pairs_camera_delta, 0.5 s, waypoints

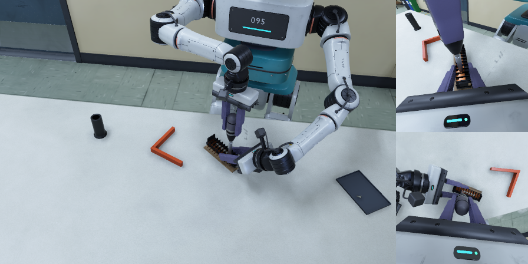R 107 -11 1151, 0 71 70, -80 -42 42, 35. L 103 74 1252, -53 -4 85, 77 -45 45, 38. Base. Camera 961, 0 -71 -70

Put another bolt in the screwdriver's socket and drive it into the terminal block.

R: position x=+0 y=+3 z=+0 grip=-10 | L: position x=+0 y=+0 z=+0 rotation rx=+0.0 ry=+0.1 rz=-0.1 grip=-10
